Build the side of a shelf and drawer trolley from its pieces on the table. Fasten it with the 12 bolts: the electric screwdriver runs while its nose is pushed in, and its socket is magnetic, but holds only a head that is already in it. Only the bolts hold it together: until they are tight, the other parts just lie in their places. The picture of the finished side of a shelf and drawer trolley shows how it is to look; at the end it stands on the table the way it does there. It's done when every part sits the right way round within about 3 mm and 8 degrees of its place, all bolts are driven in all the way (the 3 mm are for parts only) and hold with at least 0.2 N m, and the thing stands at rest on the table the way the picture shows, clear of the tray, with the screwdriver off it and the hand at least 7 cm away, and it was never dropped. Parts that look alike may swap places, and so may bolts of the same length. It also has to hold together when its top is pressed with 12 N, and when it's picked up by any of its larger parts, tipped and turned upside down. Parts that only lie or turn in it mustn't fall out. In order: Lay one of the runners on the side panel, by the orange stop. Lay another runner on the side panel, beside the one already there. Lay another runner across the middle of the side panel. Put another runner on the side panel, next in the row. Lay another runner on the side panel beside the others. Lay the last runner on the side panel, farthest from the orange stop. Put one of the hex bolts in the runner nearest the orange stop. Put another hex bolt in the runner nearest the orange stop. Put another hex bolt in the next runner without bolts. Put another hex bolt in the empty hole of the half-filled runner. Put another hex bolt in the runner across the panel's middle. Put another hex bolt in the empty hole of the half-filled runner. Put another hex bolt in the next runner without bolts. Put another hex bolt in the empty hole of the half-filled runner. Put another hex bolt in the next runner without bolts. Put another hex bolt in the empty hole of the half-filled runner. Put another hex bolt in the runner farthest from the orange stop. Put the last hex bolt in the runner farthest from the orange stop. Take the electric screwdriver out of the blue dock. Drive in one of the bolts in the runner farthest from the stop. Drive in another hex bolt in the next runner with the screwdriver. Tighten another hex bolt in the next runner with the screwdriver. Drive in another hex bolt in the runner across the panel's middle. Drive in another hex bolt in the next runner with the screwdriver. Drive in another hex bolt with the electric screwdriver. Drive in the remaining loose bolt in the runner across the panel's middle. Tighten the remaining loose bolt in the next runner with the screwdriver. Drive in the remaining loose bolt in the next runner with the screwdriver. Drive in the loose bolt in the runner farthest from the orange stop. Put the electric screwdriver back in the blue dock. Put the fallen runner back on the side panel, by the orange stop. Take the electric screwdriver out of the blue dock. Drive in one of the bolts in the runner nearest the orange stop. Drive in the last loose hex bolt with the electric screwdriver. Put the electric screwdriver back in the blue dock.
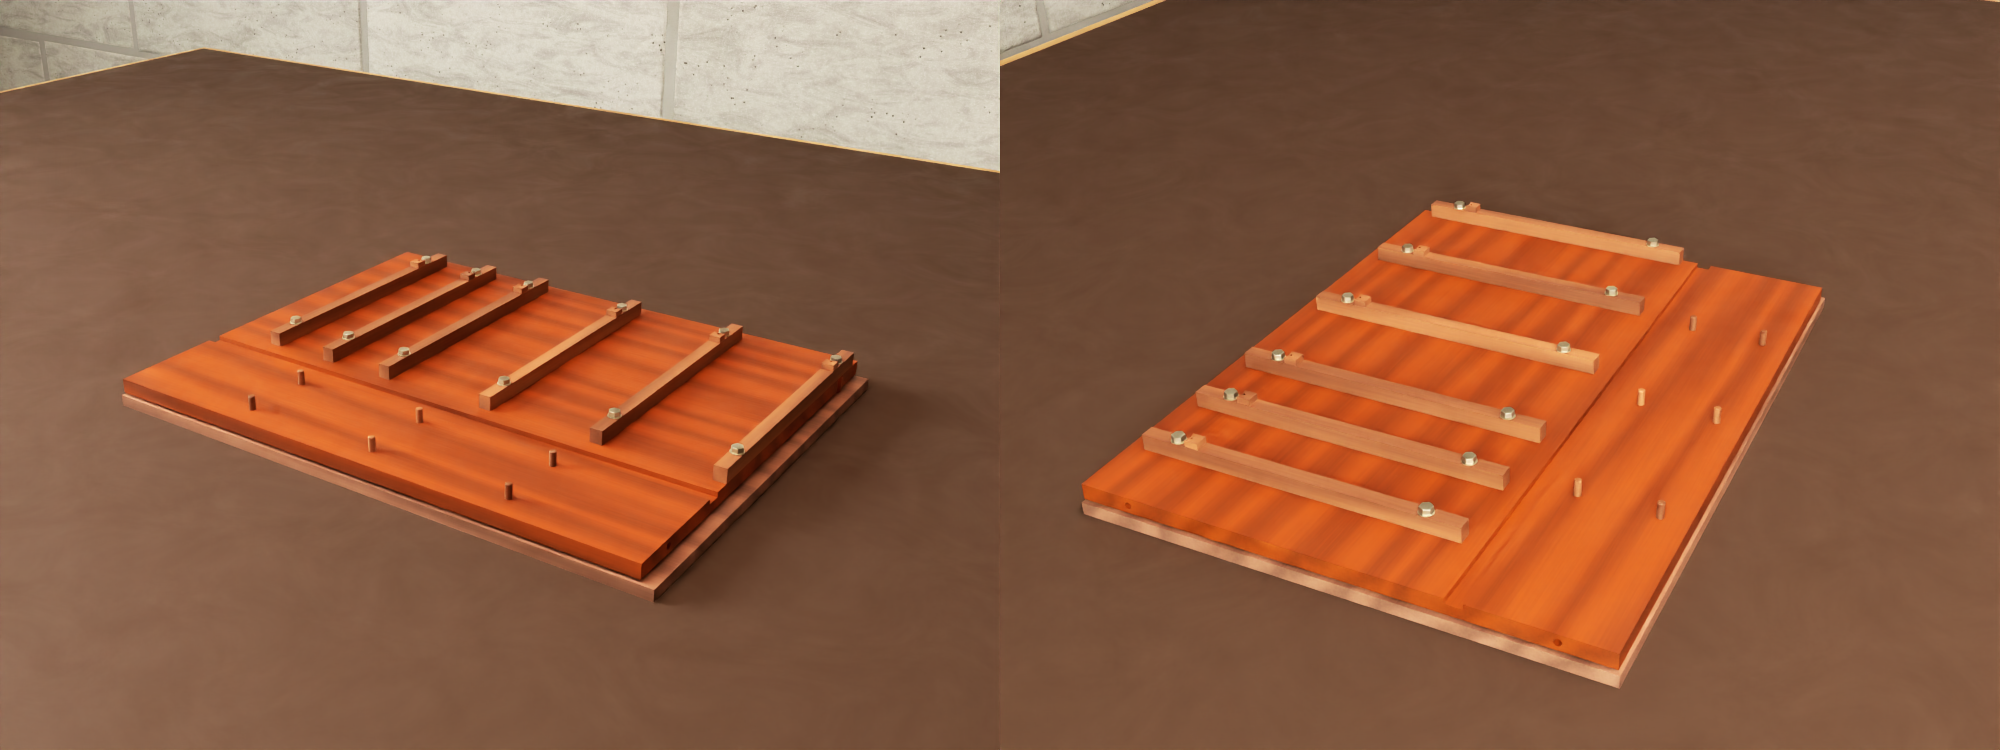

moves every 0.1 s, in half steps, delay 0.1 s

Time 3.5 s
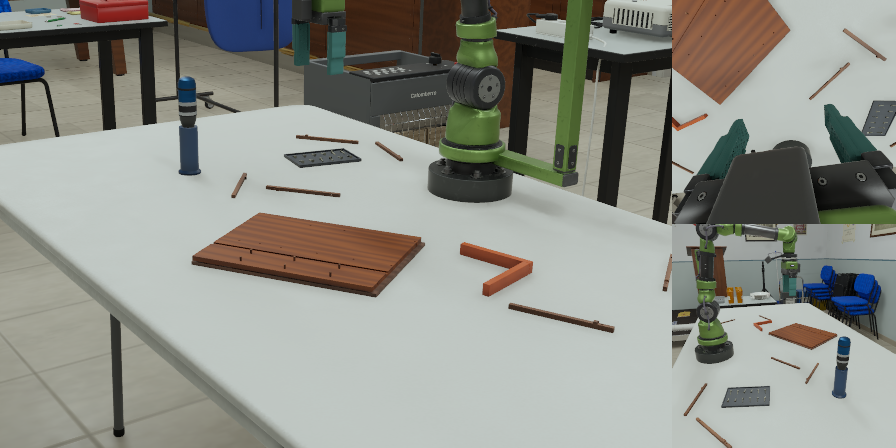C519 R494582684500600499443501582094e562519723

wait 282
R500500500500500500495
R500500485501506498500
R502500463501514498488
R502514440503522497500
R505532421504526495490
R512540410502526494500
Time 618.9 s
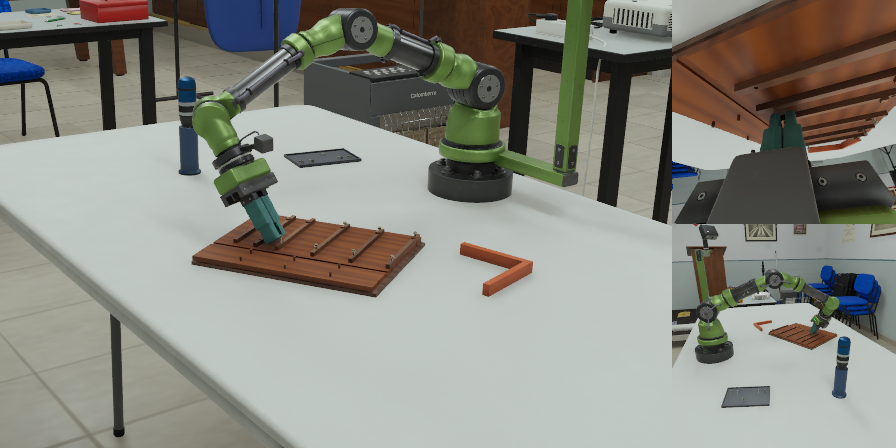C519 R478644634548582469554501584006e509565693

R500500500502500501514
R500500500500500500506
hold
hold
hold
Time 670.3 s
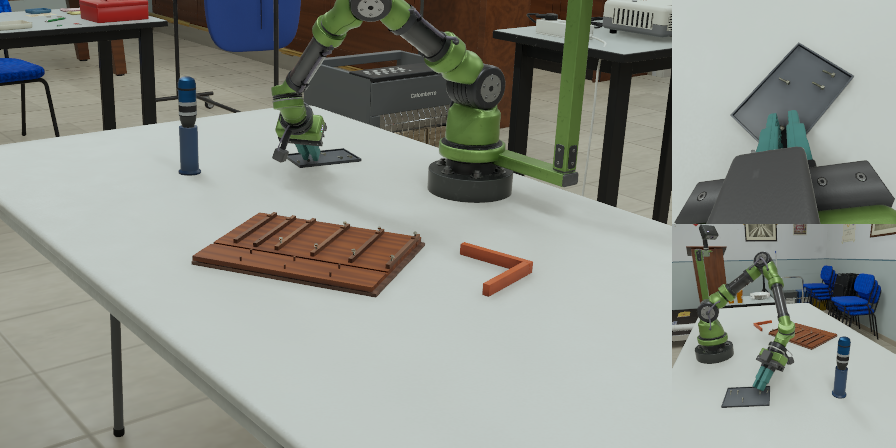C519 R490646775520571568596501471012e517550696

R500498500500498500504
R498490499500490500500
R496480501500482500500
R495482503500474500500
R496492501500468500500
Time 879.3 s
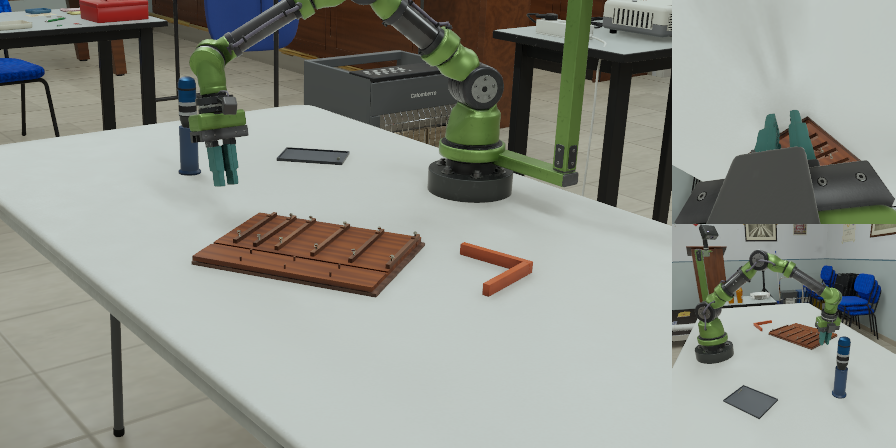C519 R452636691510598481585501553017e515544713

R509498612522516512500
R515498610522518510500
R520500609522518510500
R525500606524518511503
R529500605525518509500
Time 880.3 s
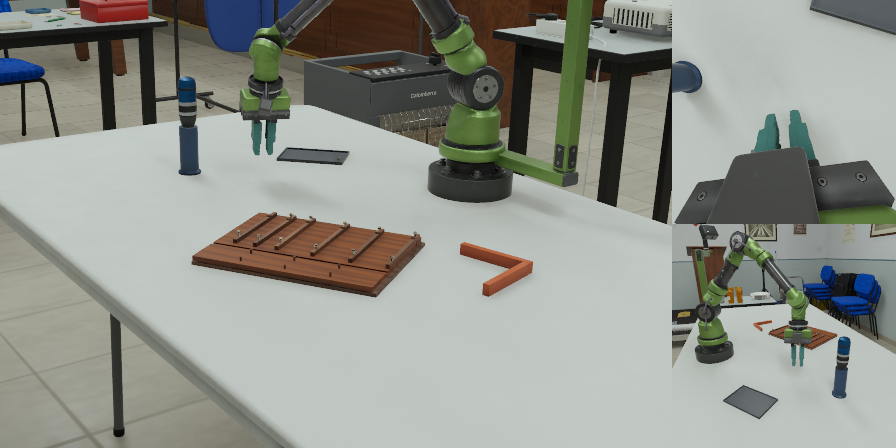C519 R466636745493597524597501523016e529532717

R564502584530520504500
R570504577531522502500
R574504570531522502500
R575500566531520500500e504508464
R578498565529520500500
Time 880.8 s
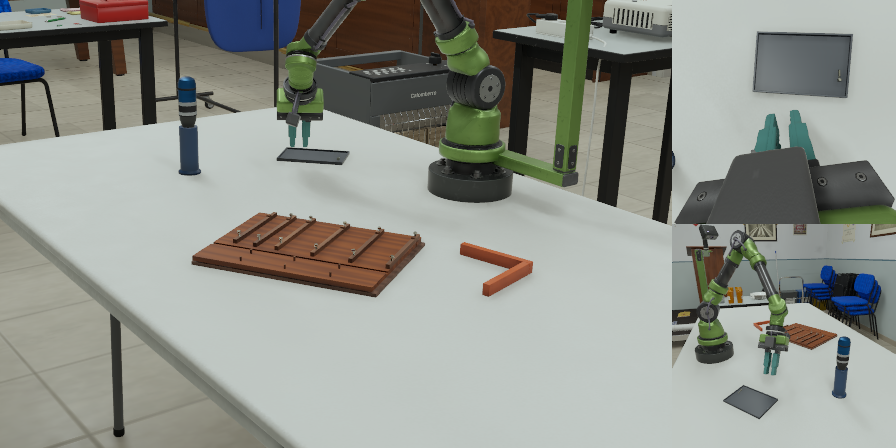C519 R487636769498585553600501502016e533531708

R577504559529522500500
R572512549528520497500
R555524534521516498500
R538534521515510498500
R520526510
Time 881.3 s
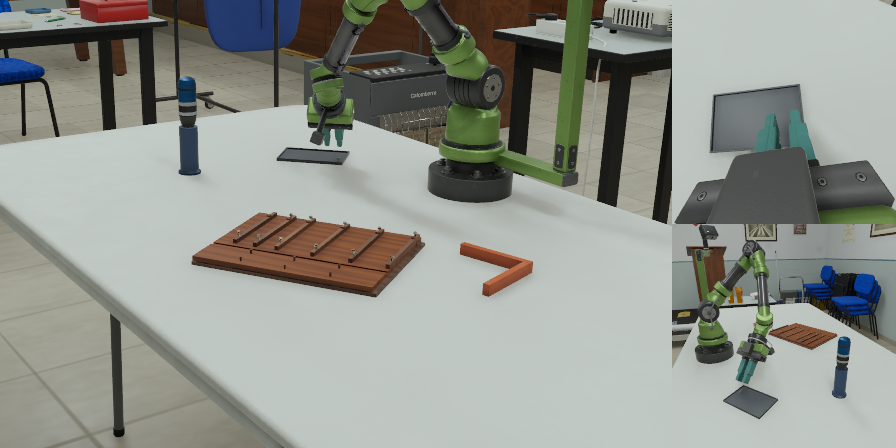C519 R503640780508572569599501487016e528539697

R506510502502502501500
R501502498
hold
hold
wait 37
R500502500501500498496
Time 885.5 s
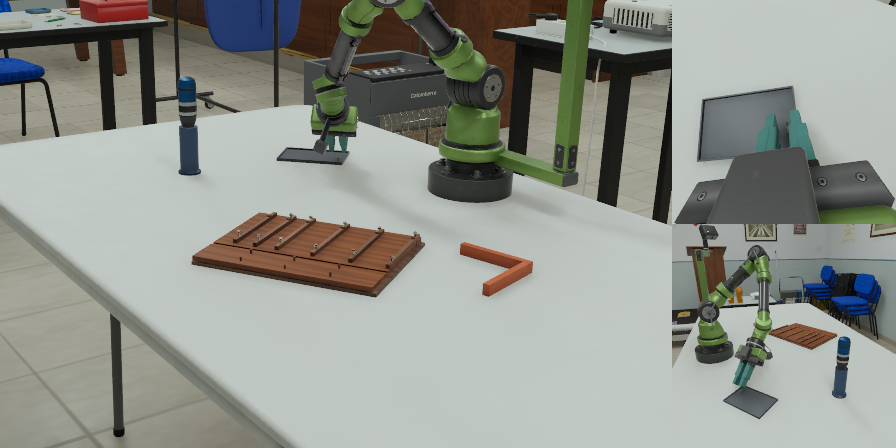C519 R505642780509571570599502486016e525543694

R501512498501498498500
R501524496499494498500
R501520498499494498506
R500508500500498500500
hold
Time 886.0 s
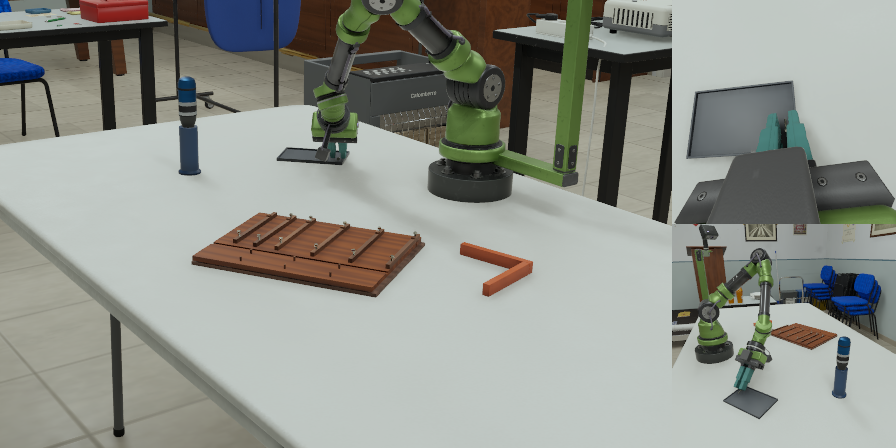C519 R505646780508571570599500489012e522546693

hold
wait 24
R498500499
R496500501
R493500502
R491500504
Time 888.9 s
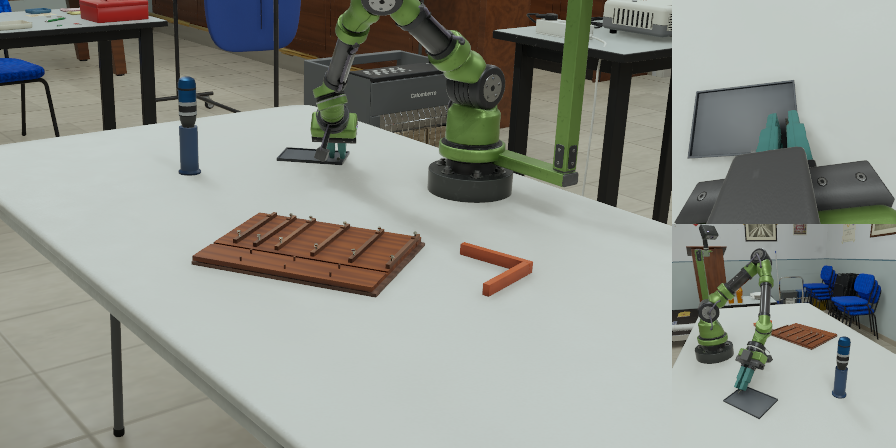C519 R504646780508571570599500488012e522547693

R491500504
R491500504
R493500502
hold
hold
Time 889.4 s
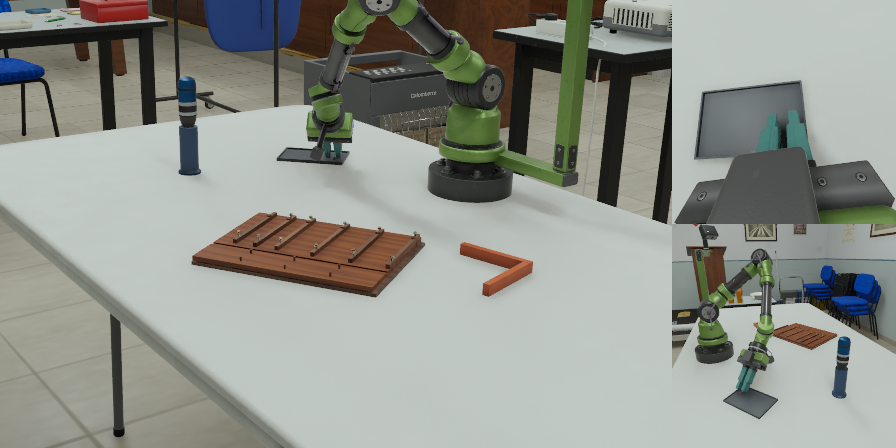C519 R502646781508571570599500489012e521547694

R500500500500500500505
R500492500500506500500
R502478499500514500504
R504478499500522500500
R506488500500530500500
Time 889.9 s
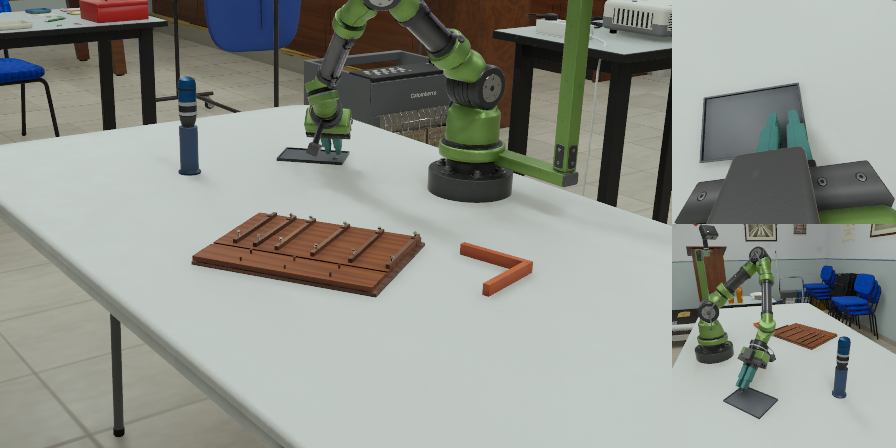C519 R503642781515571569598500479017e522544697

R504496499500530500500
R504498499500524500500
R502498499500514500500
R501500498500506500500
R500500500
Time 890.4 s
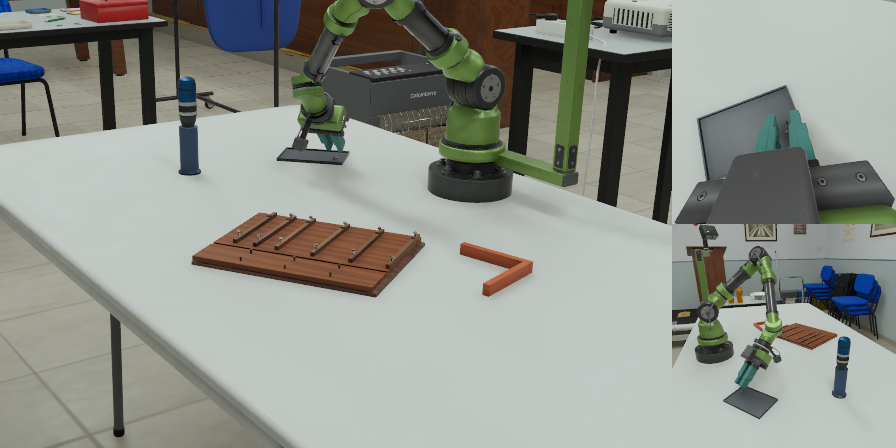C519 R503642780527571565592500462016e520545699

hold
hold
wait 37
R500506500500504500497
R499518502500512500500
R499524502500516500506
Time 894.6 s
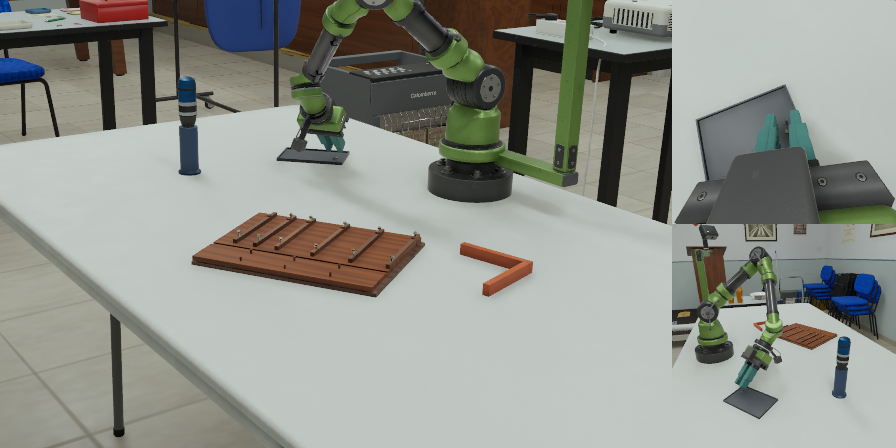C519 R504643780529571564591500459016e519545700

R499522502500512500500
R500514500500508500500
hold
hold
hold
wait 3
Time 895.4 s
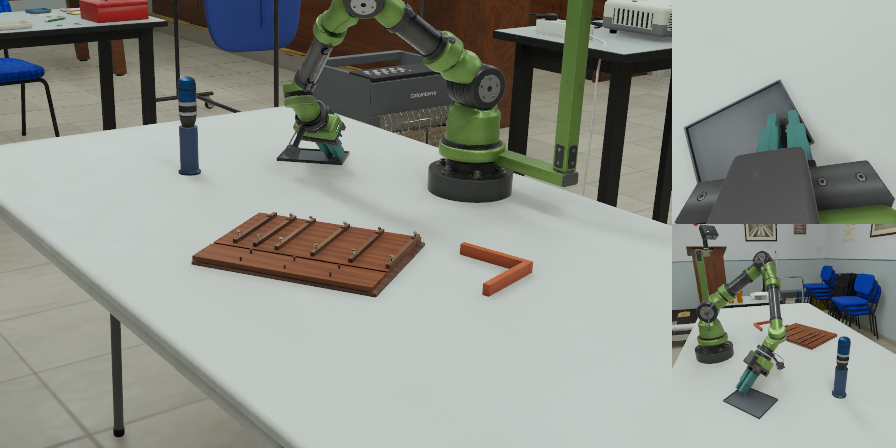C519 R504647781534571562588500452012e515549701

hold
hold
hold
hold
hold
hold
hold
hold
hold
hold
hold
R500500500500500500488
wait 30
R498492499
R489464493497496503500
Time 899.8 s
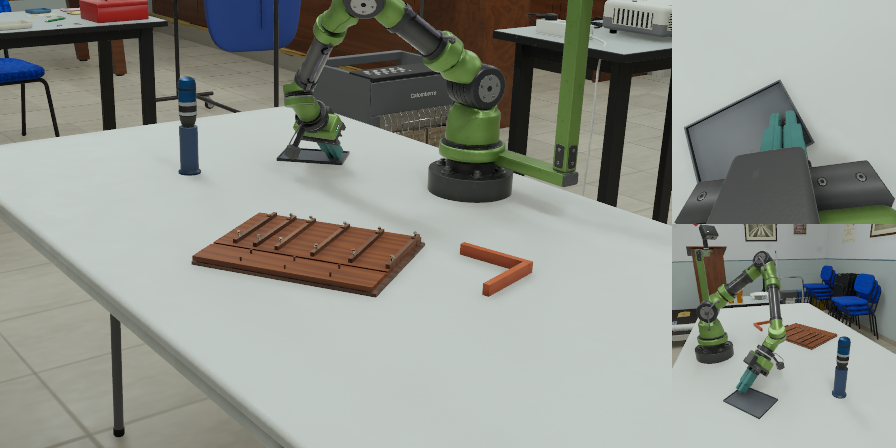C519 R504646781534571562588500452006e515549701

R477442485490488506500
R464448472484480506500
R454464463479476507500
R450478457477474508500e542454534
R450486455475474508500
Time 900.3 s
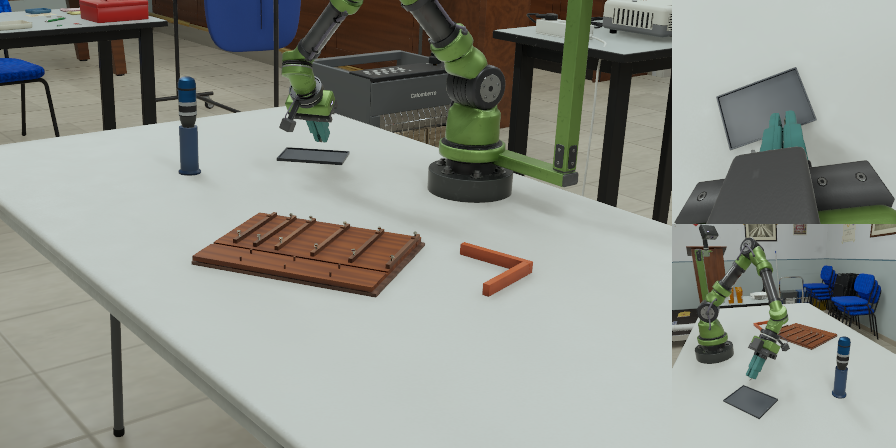C519 R495635774520580556594500466006e526537704

R453492454475474508500
R457496451474474505500
R459500447474472505500
R459502445474474503500
R460502443475474501500
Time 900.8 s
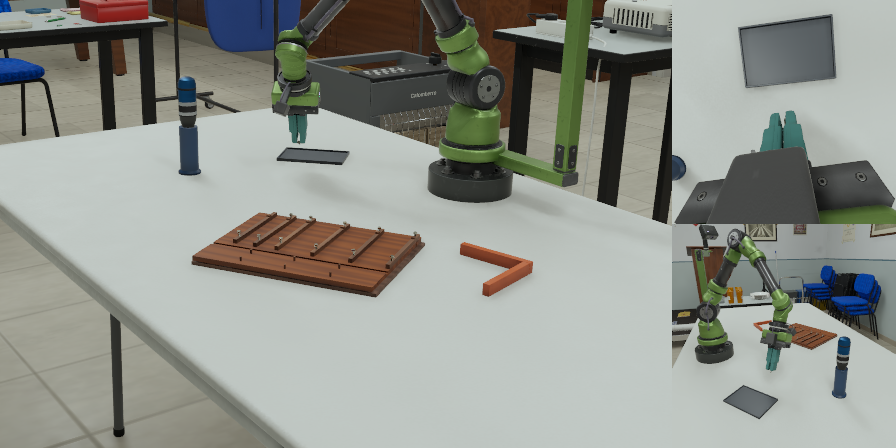C519 R482634760504592538600500491006e534529713

R462500442473474501500
R463500438473474499500
R467502433474474497500
R471502432474472497500
R473500432474472495500
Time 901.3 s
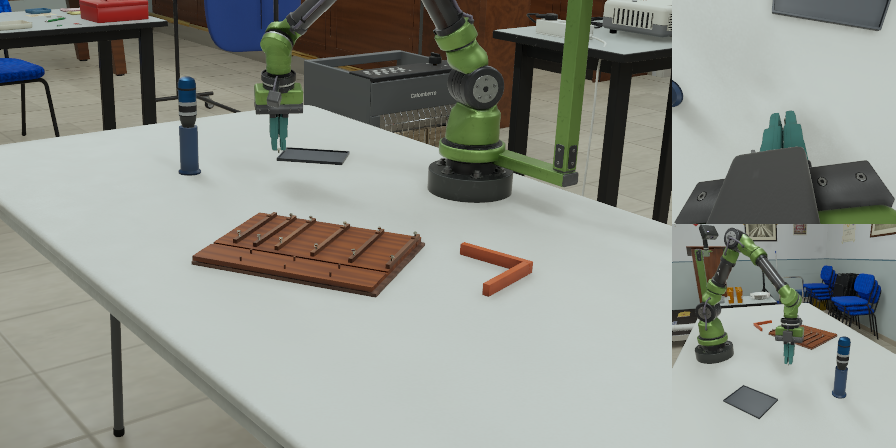C519 R472634743498599515599499516006e533529719

R473500430475474493500
R476500429475474493500
R478502428475474493500
R483502425475474491500
R486500422477474487500
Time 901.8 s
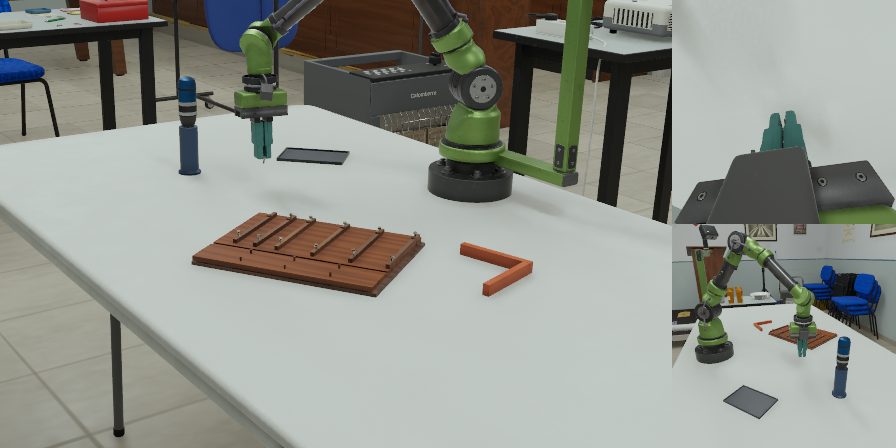C519 R466634723504600491591500540006e528531721

R487500418477474487500
R492500417478474488500
R498500416479472486500
R502500416480472484500
R506502419480474484500
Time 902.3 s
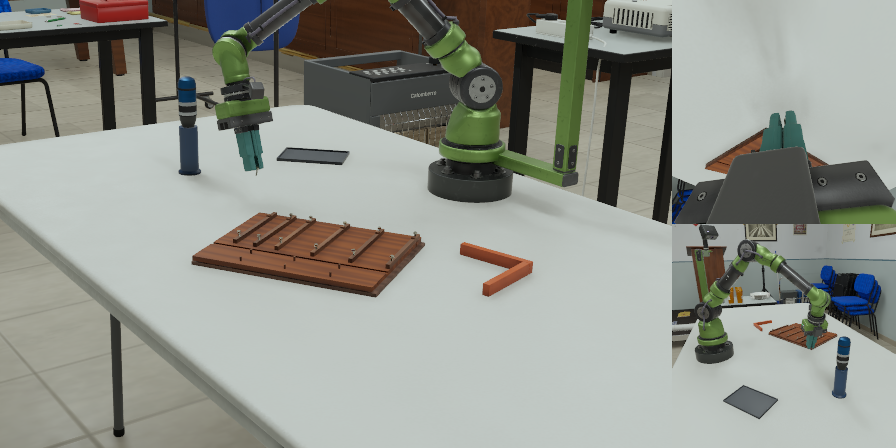C519 R464634700521594474578500563006e519538720

R508504419480474482500
R510506418483474481500
R513506416484474481500
R514508425486478484500
R512518443489484487500
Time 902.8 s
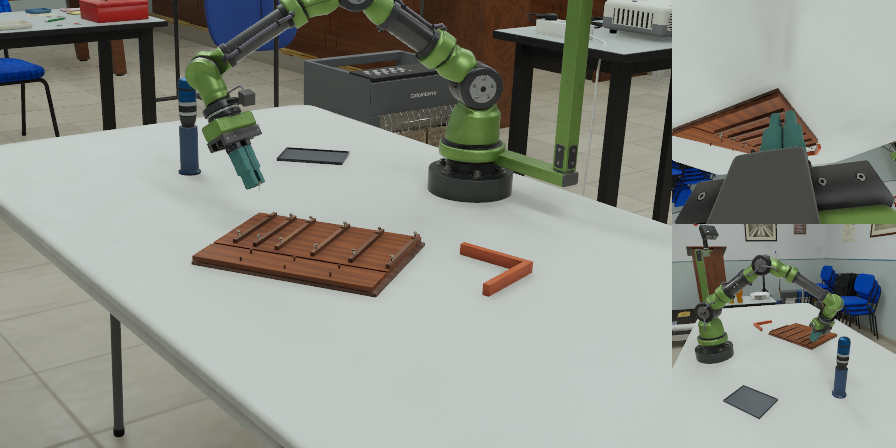C519 R467635678544584468560499580006e509550715

R508524463492488490500
R505516483
R502504494
hold
hold
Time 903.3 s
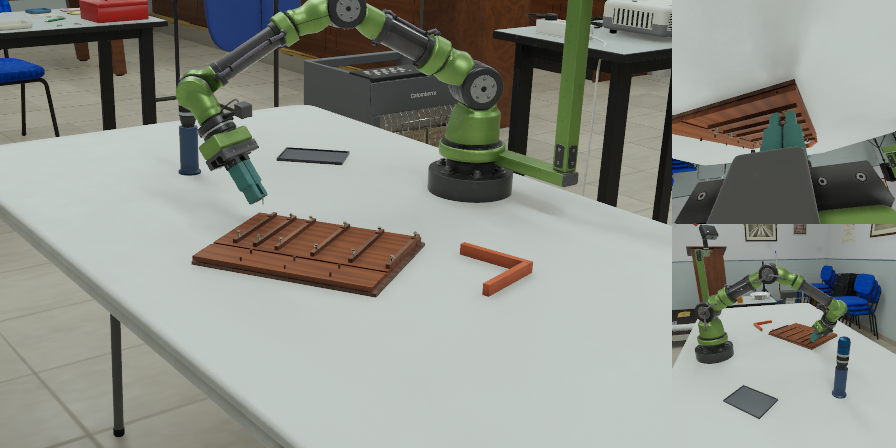C519 R468639671551579467554500584006e505558712

hold
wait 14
R502504499
R510512494
R517518490499500502500
R517516492
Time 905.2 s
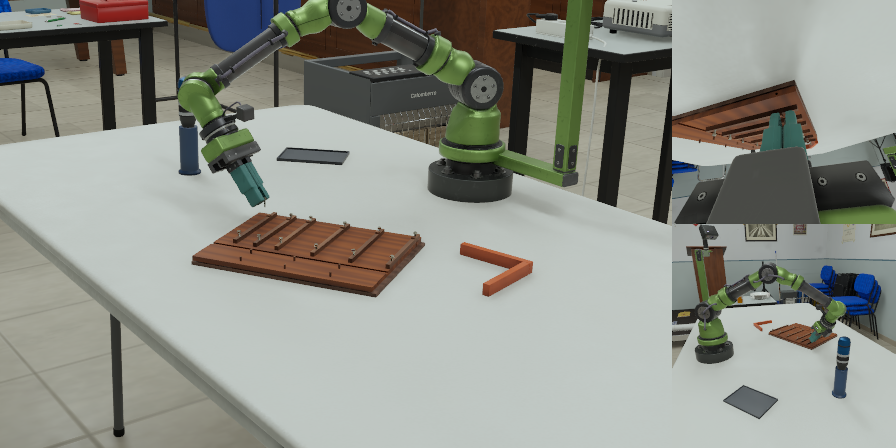C519 R470641670551580467554500584006e506557711

R512510495
hold
R502502499
hold
hold
hold
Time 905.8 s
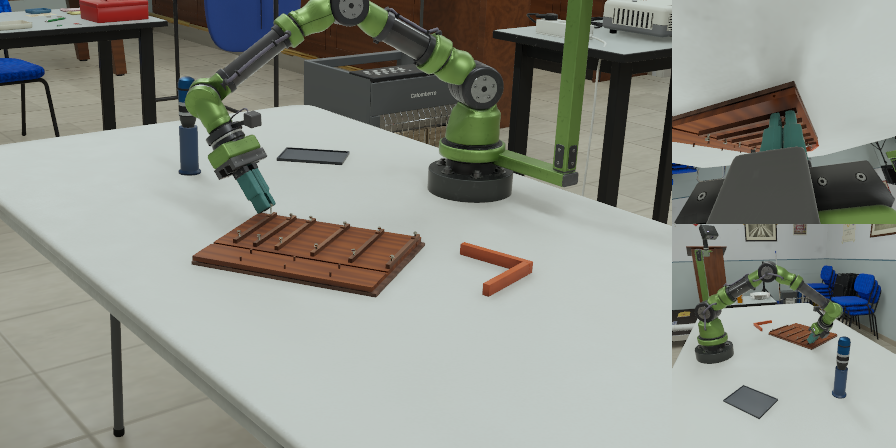C519 R472642669551580467554500584006e506557711

hold
hold
hold
hold
hold
hold
hold
hold
hold
hold
hold
hold
hold
R500506500
R500508500
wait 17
R500502500
R500506500
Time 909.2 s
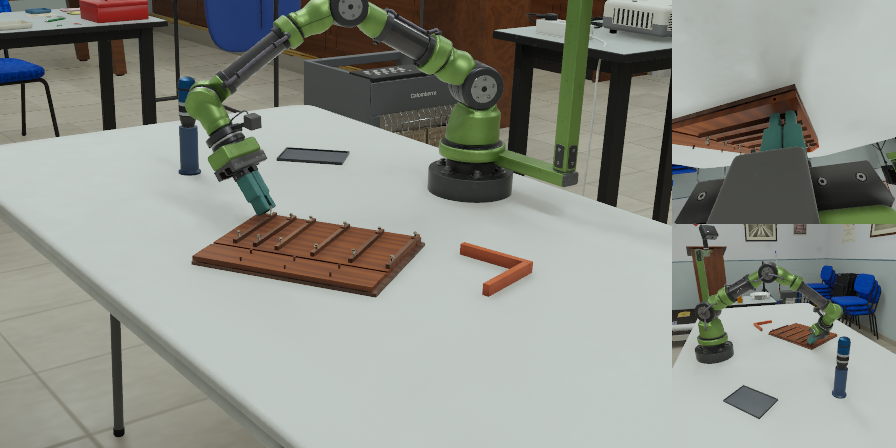C519 R472643669551580467554500584006e506557711

R500506500
hold
hold
hold
hold
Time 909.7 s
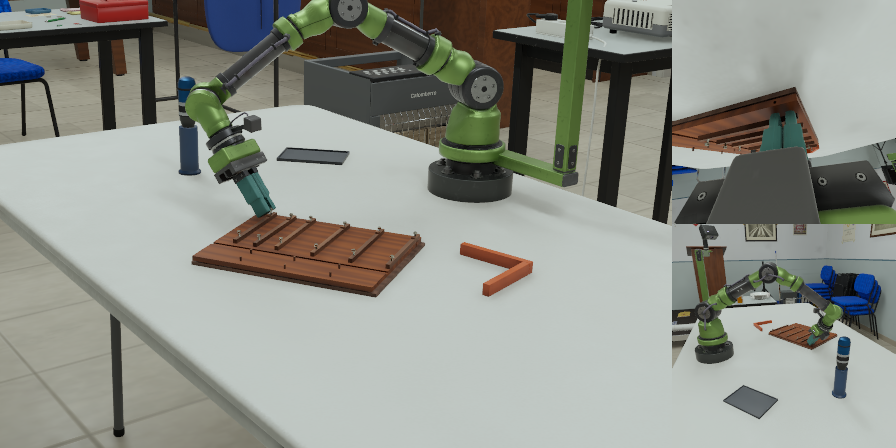C519 R472644669551580467554500584006e506558711

hold
hold
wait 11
R500502500501500502500
R500502500505500505500
R500502500504500507500
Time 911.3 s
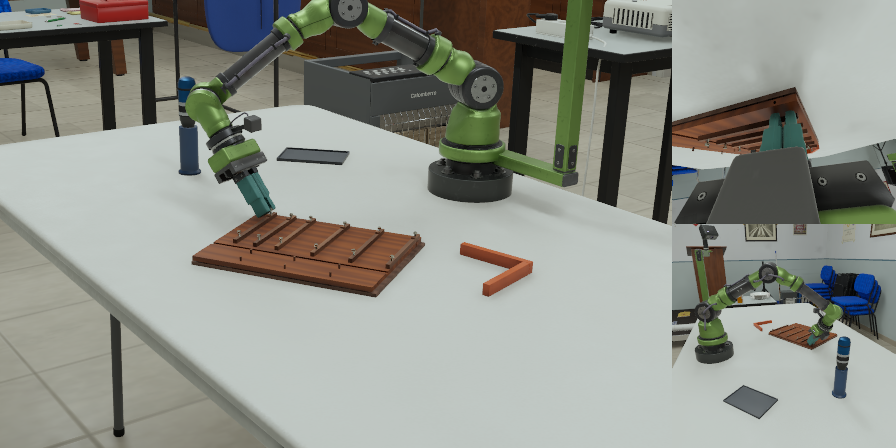C519 R472644669550580467554500584006e506557710

R500500500504500507500
R501500498
R501500498502500501515
R500502500500500500506
hold
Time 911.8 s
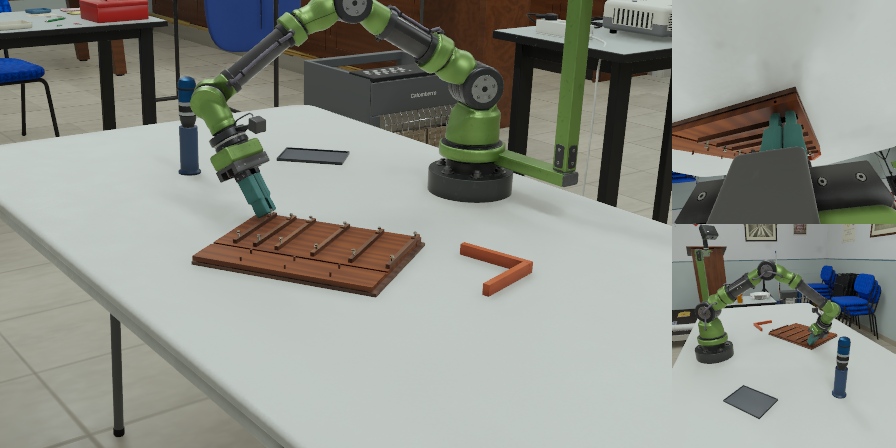C519 R472645669546583470554500584006e507555709

hold
R502500501
hold
hold
hold
